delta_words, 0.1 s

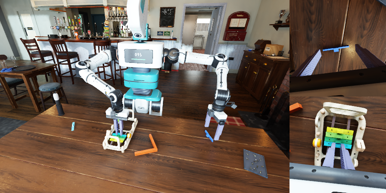R -156 595 678, 0 100 -1, -98 0 21, 17. L 433 592 693, 0 100 0, 7 0 -100, 114. Base. Camera 644, 0 45 89, 100 -1 0

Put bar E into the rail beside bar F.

R down 2 tipaway 0 close 17 L right 0 B500500500
